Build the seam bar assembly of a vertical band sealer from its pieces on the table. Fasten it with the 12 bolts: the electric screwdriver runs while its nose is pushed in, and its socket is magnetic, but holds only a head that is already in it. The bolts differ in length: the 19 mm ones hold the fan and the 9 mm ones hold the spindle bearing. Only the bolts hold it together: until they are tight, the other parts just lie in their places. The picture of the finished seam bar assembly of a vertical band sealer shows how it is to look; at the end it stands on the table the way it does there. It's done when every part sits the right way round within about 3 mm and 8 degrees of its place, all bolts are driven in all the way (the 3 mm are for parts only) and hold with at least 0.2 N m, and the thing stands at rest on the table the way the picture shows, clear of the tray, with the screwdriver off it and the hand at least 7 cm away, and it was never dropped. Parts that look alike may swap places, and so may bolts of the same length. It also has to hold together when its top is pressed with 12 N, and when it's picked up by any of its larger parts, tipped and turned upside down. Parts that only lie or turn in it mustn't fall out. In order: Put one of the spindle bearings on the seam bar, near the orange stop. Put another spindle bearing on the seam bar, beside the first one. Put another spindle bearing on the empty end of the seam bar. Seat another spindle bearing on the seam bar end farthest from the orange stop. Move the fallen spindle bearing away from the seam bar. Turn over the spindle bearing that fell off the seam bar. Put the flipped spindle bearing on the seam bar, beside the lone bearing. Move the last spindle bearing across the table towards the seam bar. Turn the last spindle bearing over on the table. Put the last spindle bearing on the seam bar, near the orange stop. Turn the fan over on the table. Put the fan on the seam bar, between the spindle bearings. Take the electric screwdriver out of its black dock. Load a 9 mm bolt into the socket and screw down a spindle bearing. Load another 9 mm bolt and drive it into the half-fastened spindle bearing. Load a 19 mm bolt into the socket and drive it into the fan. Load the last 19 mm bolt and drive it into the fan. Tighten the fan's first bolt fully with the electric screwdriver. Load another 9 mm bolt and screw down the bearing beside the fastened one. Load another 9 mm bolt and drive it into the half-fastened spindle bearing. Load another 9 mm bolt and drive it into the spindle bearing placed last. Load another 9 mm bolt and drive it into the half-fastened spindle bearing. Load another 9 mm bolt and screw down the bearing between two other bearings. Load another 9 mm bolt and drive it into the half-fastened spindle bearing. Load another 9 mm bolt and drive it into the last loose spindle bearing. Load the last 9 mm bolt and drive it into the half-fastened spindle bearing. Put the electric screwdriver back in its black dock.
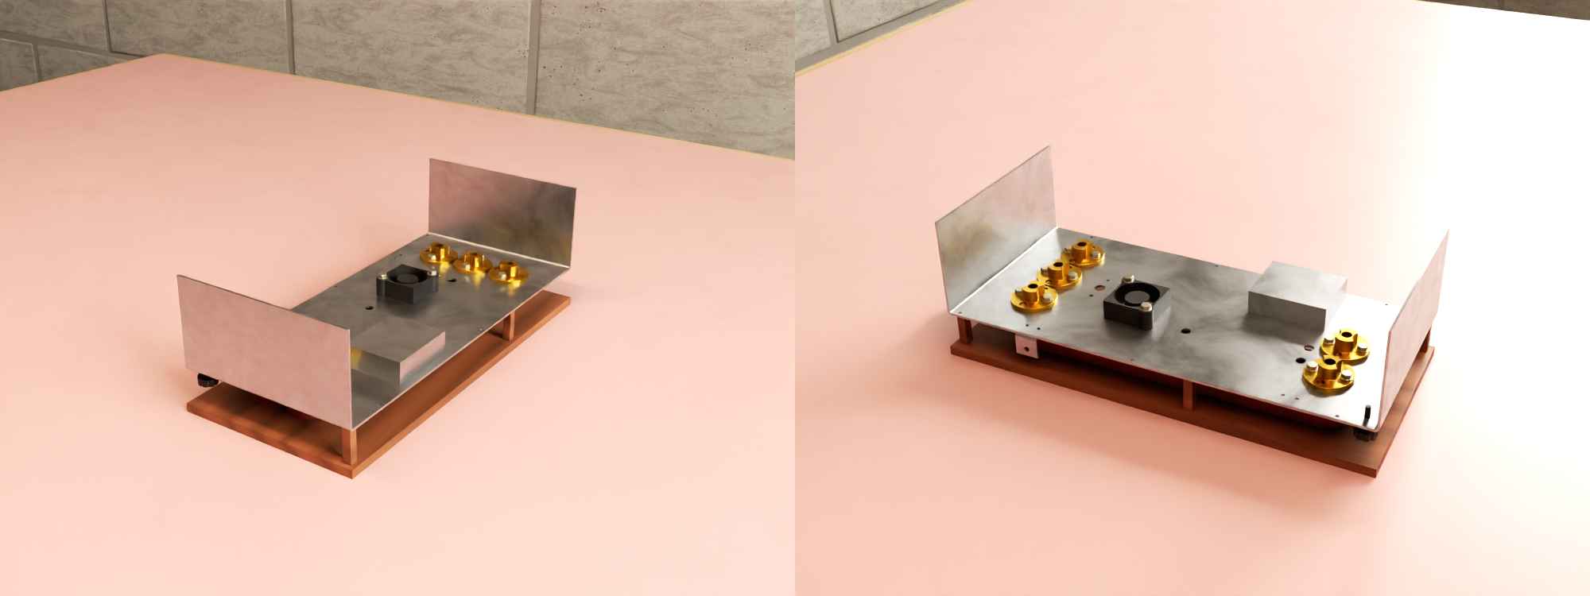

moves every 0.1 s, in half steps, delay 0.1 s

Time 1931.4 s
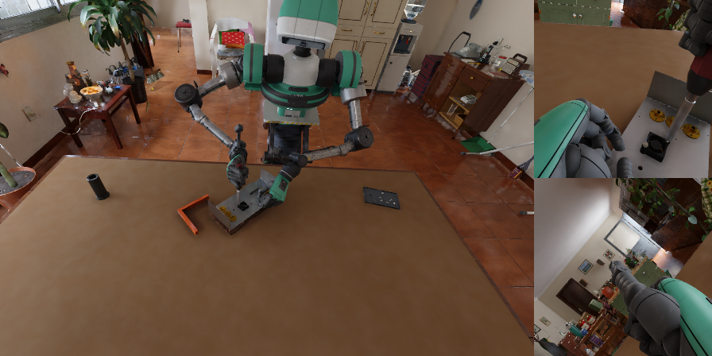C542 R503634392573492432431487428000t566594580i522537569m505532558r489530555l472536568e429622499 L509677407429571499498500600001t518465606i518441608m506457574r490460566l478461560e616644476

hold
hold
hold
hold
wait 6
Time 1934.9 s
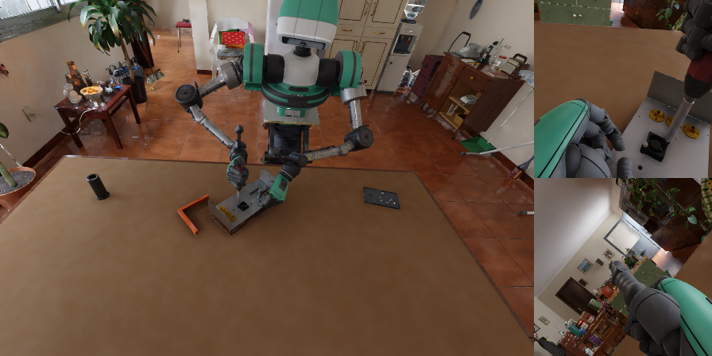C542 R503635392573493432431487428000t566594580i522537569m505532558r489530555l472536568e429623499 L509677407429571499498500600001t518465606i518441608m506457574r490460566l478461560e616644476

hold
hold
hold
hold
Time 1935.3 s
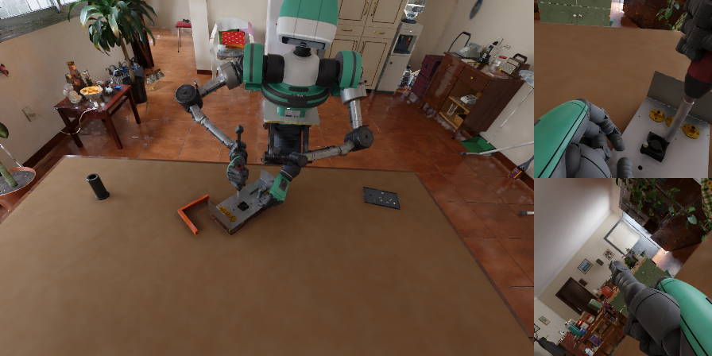C542 R503635392573493432431487428000t566594580i522537569m505532558r489530555l472536568e429623499 L509677407429571499498500600001t518465606i518441608m506457574r490460566l478461560e616644476

hold
hold
hold
hold
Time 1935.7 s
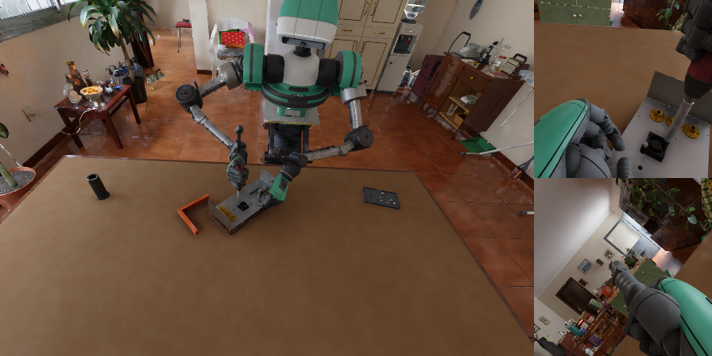C542 R503635392573493432431487428000t566594580i522537569m505532558r489530555l472536568e429623499 L509677407429571499498500600001t518465606i518441608m506457574r490460566l478461560e616644476

hold
hold
hold
hold
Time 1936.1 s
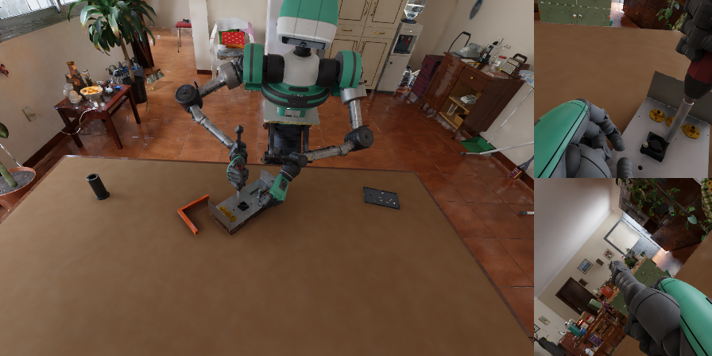C542 R503635392573493432431487428000t566594580i522537569m505532558r489530555l472536568e429623499 L509677407429571499498500600001t518465606i518441608m506457574r490460566l478461560e616644476

hold
hold
hold
hold
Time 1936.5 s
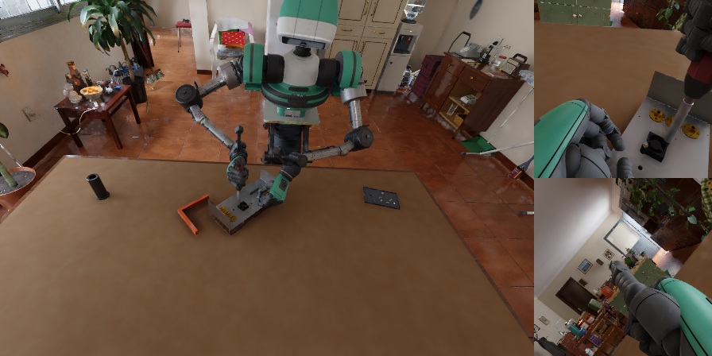C542 R503635392573493432431487428000t566594580i522537569m505532558r489530555l472536568e429623499 L509677407429571499498500600001t518465606i518441608m506457574r490460566l478461560e616644476

hold
hold
hold
hold
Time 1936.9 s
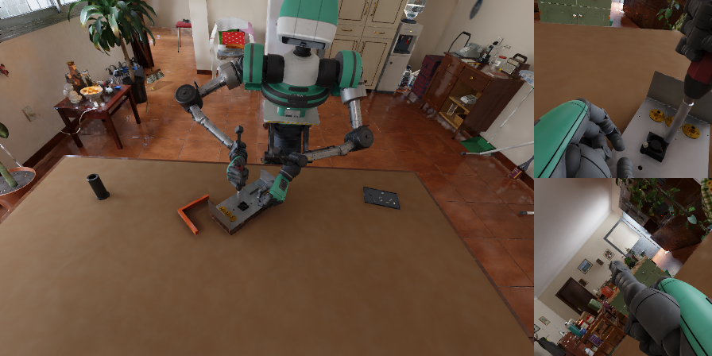C542 R503635392573493432431487428000t566594580i522537569m505532558r489530555l472536568e429623499 L509677407429571499498500600001t518465606i518441608m506457574r490460566l478461560e616644476

hold
hold
hold
hold
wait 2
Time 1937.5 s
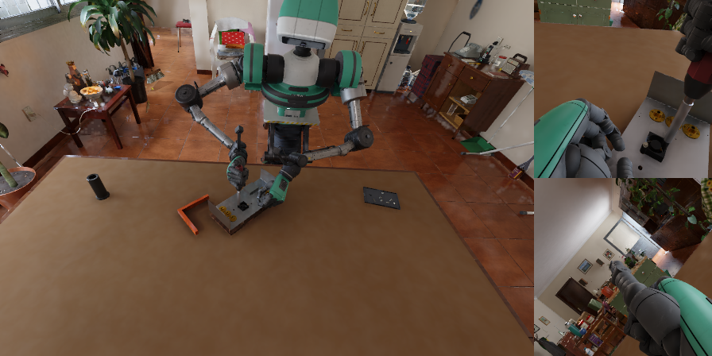C542 R503635392573493432431487428000t566594580i522537569m505532558r489530555l472536568e429623499 L509677407429571499498500600001t518465606i518441608m506457574r490460566l478461560e616644476

hold
hold
hold
hold
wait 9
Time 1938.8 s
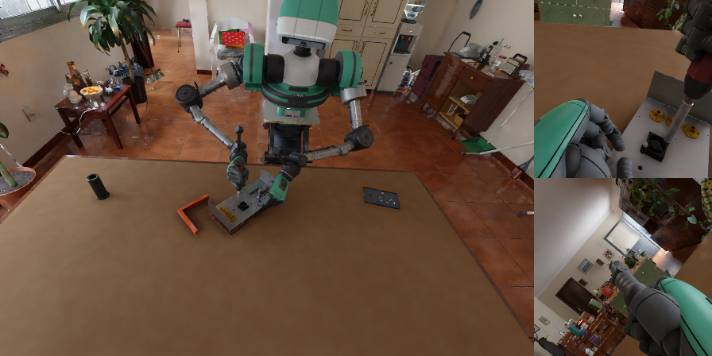C542 R503635392573493432431487428000t566594580i522537569m505532558r489530555l472536568e429623499 L509677407429571499498500600001t518465606i518441608m506457574r490460566l478461560e616644476

hold
hold
hold
hold
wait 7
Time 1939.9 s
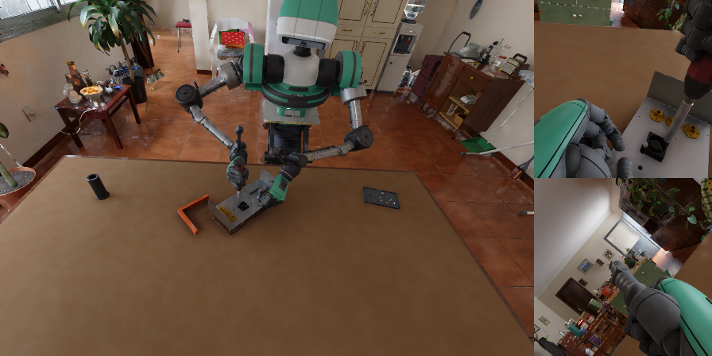C542 R503635392573493432431487428000t566594580i522537569m505532558r489530555l472536568e429623499 L509677407429571499498500600001t518465606i518441608m506457574r490460566l478461560e616644476

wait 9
R500506500
R500508500
R500510500
R499510502
hold
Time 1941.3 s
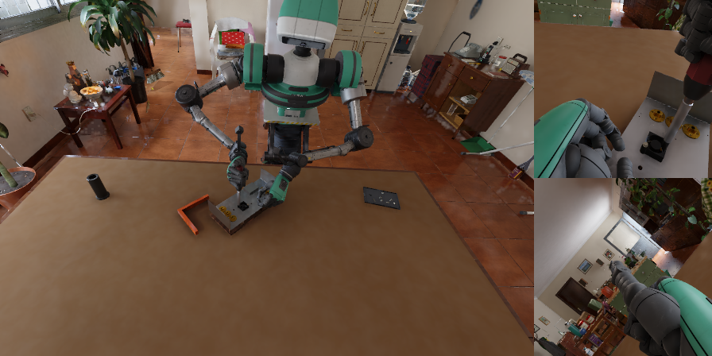C542 R503636392573493432431487428000t566594580i522537569m505532558r489530555l472536568e429623499 L509677407429571499498500600001t518465606i518441608m506457574r490460566l478461560e616644476

hold
R498508499
hold
hold
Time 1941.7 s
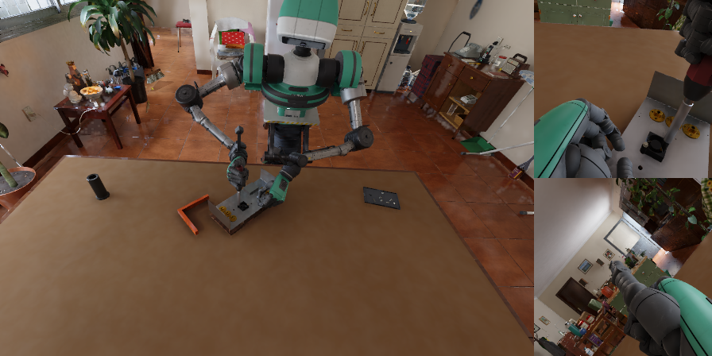C542 R503636392573493432431487428000t566594580i522537569m505532558r489530555l472536568e429623499 L509677407429571499498500600001t518465606i518441608m506457574r490460566l478461560e616644476

hold
hold
R500508500
hold
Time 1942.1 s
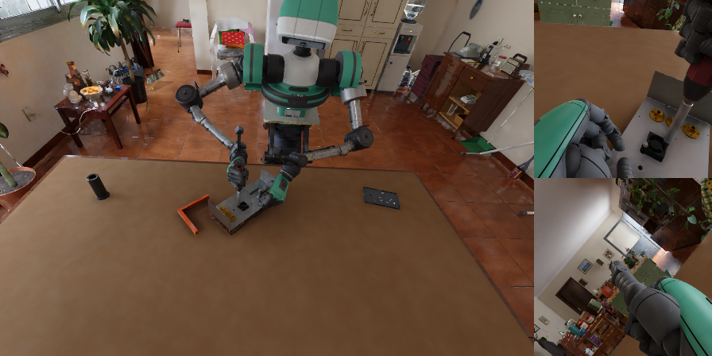C542 R503636392573493432431487428000t566594580i522537569m505532558r489530555l472536568e429623499 L509677407429571499498500600001t518465606i518441608m506457574r490460566l478461560e616644476

hold
hold
hold
hold
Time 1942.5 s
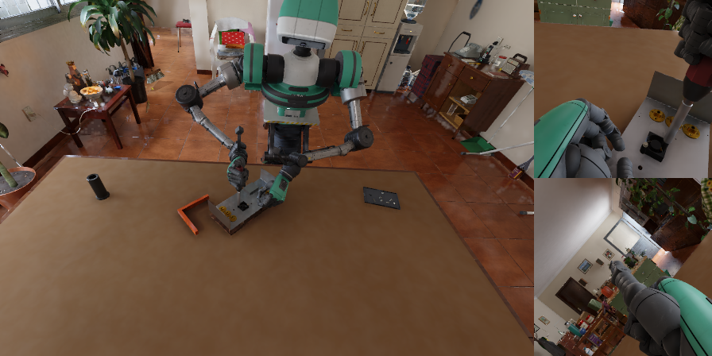C542 R503636392573493432431487428000t566594580i522537569m505532558r489530555l472536568e429623499 L509677407429571499498500600001t518465606i518441608m506457574r490460566l478461560e616644476

R498508499
hold
hold
R500508500
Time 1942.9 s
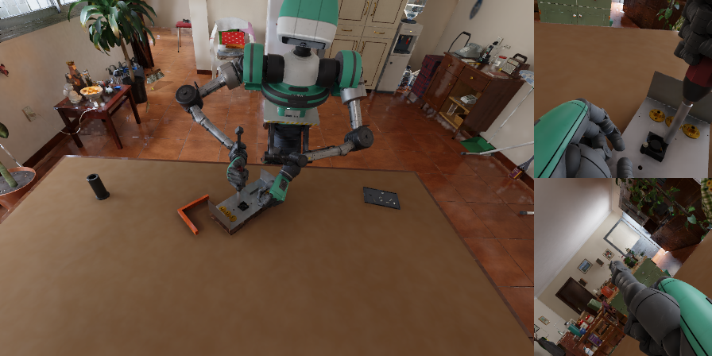C542 R503636392573493432431487428000t566594580i522537569m505532558r489530555l472536568e429623499 L509677407429571499498500600001t518465606i518441608m506457574r490460566l478461560e616644476

hold
hold
hold
hold
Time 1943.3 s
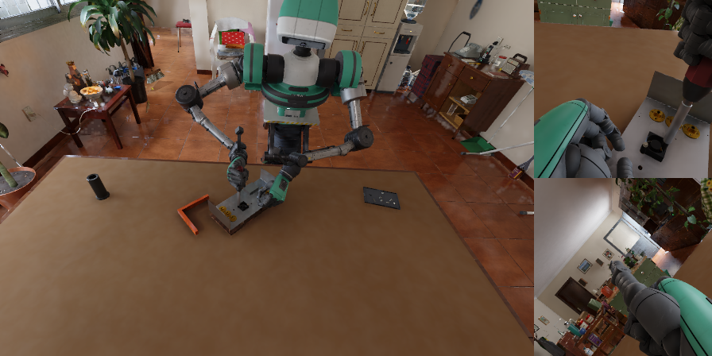C542 R503636392573493432431487428000t566594580i522537569m505532558r489530555l472536568e429623499 L509677407429571499498500600001t518465606i518441608m506457574r490460566l478461560e616644476

R499508502
hold
hold
hold
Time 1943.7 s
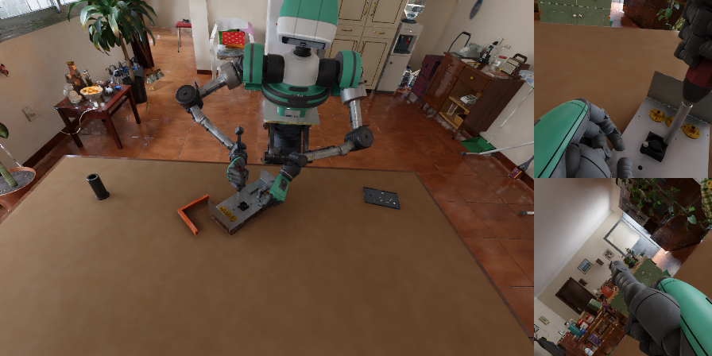C542 R503637392573493432432487428000t566594580i522537569m505532558r489529555l472536568e429623499 L509677407429571499498500600001t518465606i518441608m506457574r490460566l478461560e616644476

R498508499r499502497l500501497
hold
hold
hold
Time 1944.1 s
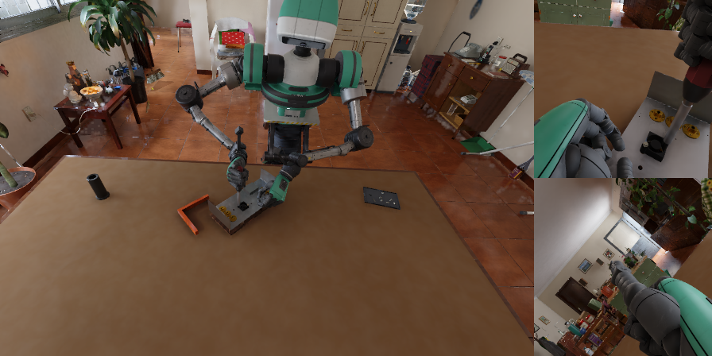C542 R503637392573493432432487428000t566594580i522537569m505532558r489529555l472536568e429623499 L509677407429571499498500600001t518465606i518441608m506457574r490460566l478461560e616644476

R500510500
hold
hold
R499508502
hold
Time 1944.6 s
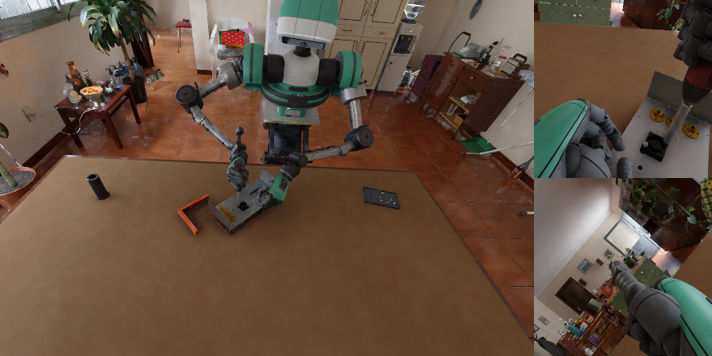C542 R503637392573493432431487428000t566594580i522537569m505532558r489529555l472536568e429624499 L509677407429571499498500600001t518465606i518441608m506457574r490460566l478461560e616644476

hold
hold
hold
hold
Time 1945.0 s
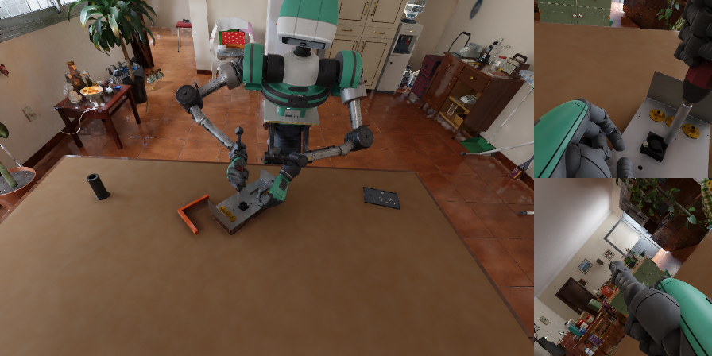C542 R503637392573493432431487428000t566594580i522537569m505532558r489529555l472536568e429623499 L509677407429571499498500600001t518465606i518441608m506457574r490460566l478461560e616644476

hold
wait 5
R498506499
R497502501
R497494501
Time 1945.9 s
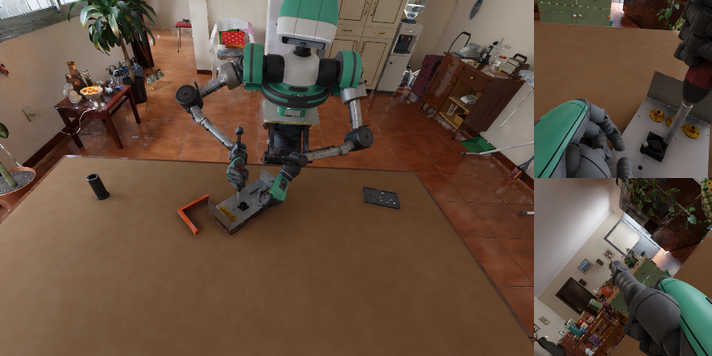C542 R503637392573493432431487428000t566594580i522537569m505532558r489529555l472536568e429623499 L509677407429571499498500600001t518465606i518441608m506457574r490460566l478461560e616644476

R496490502
R496486502
R498478503
R501472503
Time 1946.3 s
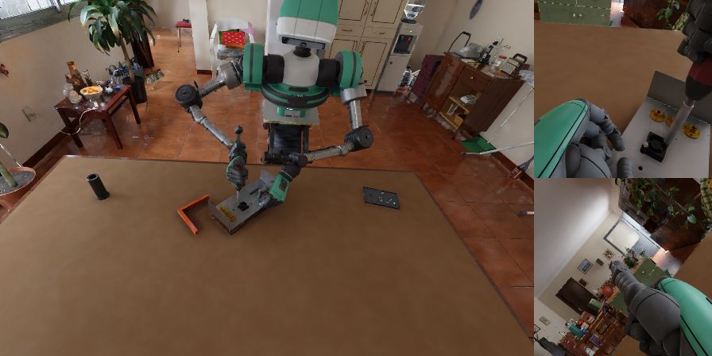C542 R503635392573492432431488428000t566594580i522537569m505532558r488529555l472536568e429623499 L509677407429571499498500600001t518465606i518441608m506457574r490460566l478461560e616645476

R501482503
hold
R500498500
hold
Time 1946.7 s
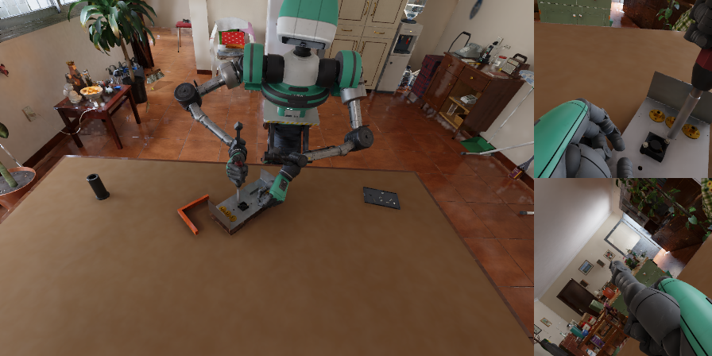C542 R503632393573491432431487428000t566594580i522537569m505532558r488529555l472536568e428621500 L509677407429571499498500600001t518465606i518441608m506457574r490460566l478461560e616644476

hold
hold
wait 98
R509494501 L502498501
R529484500 L506498502
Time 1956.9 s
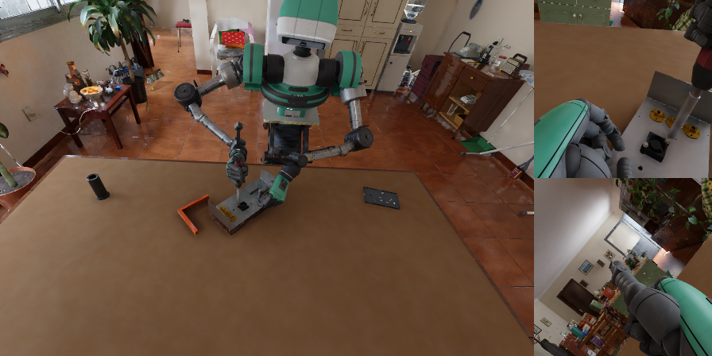C542 R503632393573491432431487428000t566594580i522537569m505532558r488529555l472536568e428622500 L509677407429571499498500600001t518465606i518441608m506457574r490460566l478461560e616644476

R543482500 L513498502
R543490500503500499500 L518498502
R532502499e512508482 L519496503499500502500
R514506500 L521496502
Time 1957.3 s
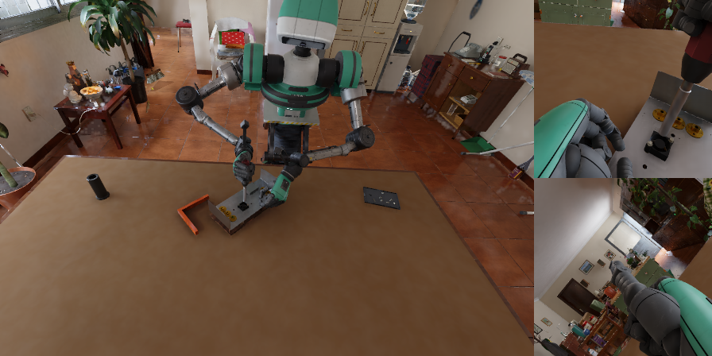C542 R509630393573492432431488428000t566594580i522537569m505532558r488529555l472536568e430624497 L511677407429571499498500600001t518465606i518441608m506457574r490460566l478461560e617644476

L521498502
R499504502 L521500502
R501504503 L518502502
R502504501 L515502503
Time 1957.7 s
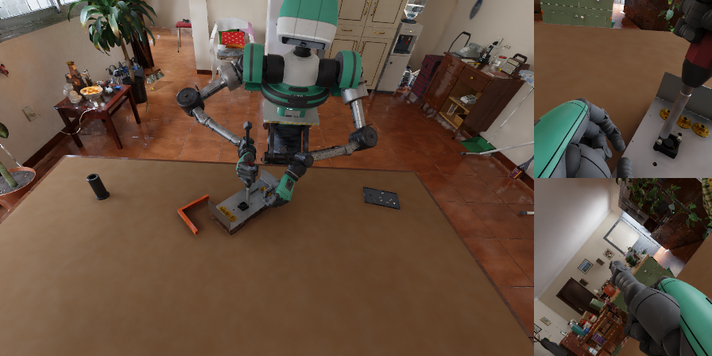C542 R511631393572492432431488428000t566594580i522537569m505532558r488529555l472536568e431625495 L515677407429570499498500600001t518465606i518441608m506457574r490460566l478461560e621644477

L511502502
hold
L502500501
hold
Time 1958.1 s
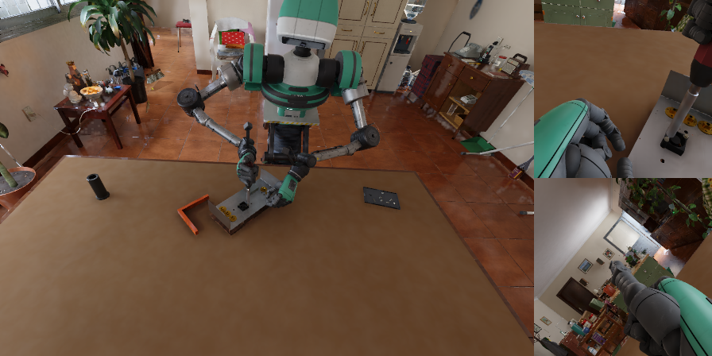C542 R511631393573492432431488428000t566594580i522537569m505532558r488529555l472536568e432625495 L517677407429570499498500600001t518465606i518441608m506457574r490460566l478461560e623644478

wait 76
R500502500
R500506500
R499510497
R498510499
R500506500
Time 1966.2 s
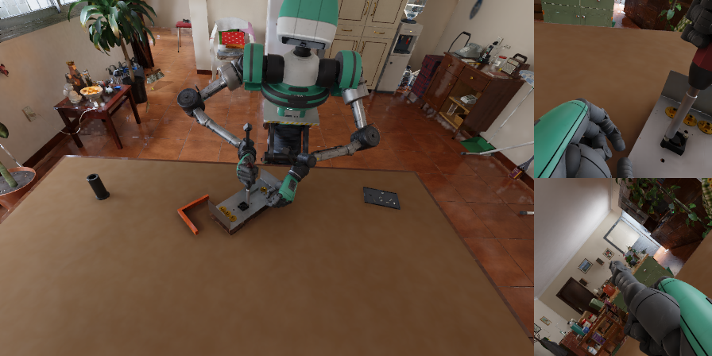C542 R511633392573492432431488428000t566594580i522537569m505532558r488529555l472536568e432625495 L517677407429570499498500600001t518465606i518441608m506457574r490460566l478461560e623644478

R502504501
R502502501
R502504501
hold
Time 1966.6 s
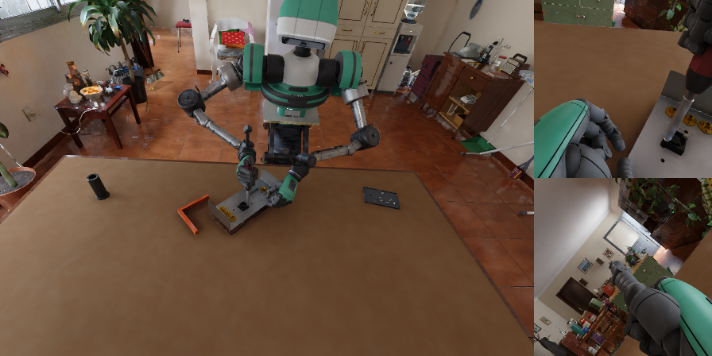C542 R511634392573492432431488428000t566594580i522537569m505532558r488529555l472536568e432626495 L517677407429570499498500600001t518465606i518441608m506457574r490460566l478461560e623644478

R500504500
R500506500
R502508497
R504510498
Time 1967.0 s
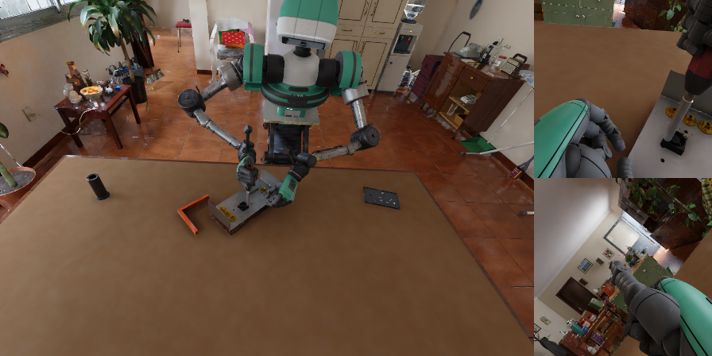C542 R511634392573492432431488428000t566594580i522537569m505532558r488529555l472536568e432626495 L517677408429570499498500600001t518465606i518441608m506457574r490460566l478461560e623644478

R504508498
R504510498
R502512497
R501512498 L500500500502498501500
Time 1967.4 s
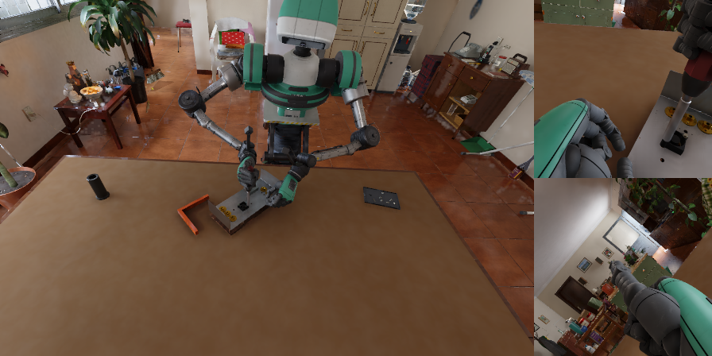C542 R512635392573493432431488428000t566594580i522537569m505532558r488529555l472536568e433627495 L517677408429570499498500600001t518465606i518441608m506457574r490460566l478461560e623644478

hold
R500510500 L498500499500500500500
L499498497
hold
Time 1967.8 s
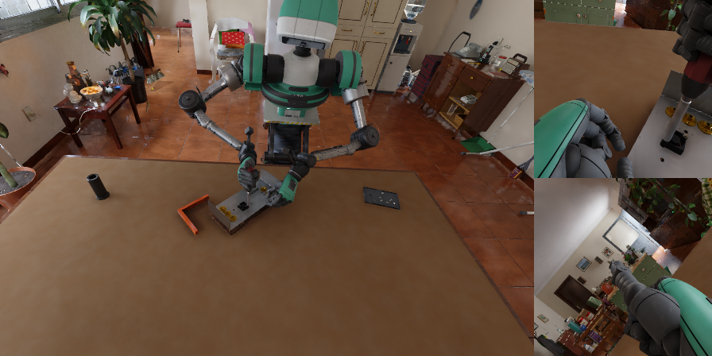C542 R512636392573494432431488428000t566594580i522537569m505532558r489529555l472536568e433627494 L517677408429570498497499600001t518465606i518441608m506457574r490460566l478461560e623645478

hold
hold
hold
R498508499
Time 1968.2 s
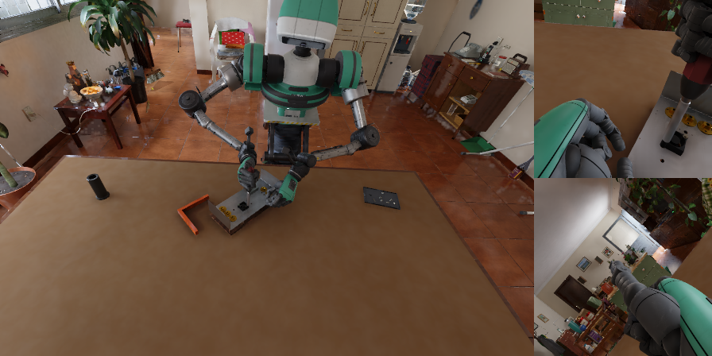C542 R512636392573494432431488428000t566594580i522537569m505532558r489529555l472536568e433627494 L517677408429570498498500600001t518465606i518441608m506457574r490460566l478461560e623645478

R498510499
hold
hold
hold
